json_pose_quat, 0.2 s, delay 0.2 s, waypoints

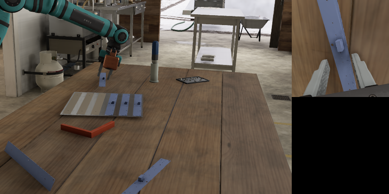R 667 402 26, -32 -2 -95, 95 4 -32, 40. Base. Camera 793 -1556 502, 5 96 -29, 100 -4 3
{"arm": {"position": [0.667, 0.402, 0.026], "rotation": [0.111, -0.681, -0.714, 0.118], "gripper": 0.040}, "base": [0.000, 0.000, 0.000]}

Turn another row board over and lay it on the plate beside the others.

{"arm": {"position": [0.667, 0.403, 0.046], "rotation": [0.090, -0.630, -0.763, 0.113]}}
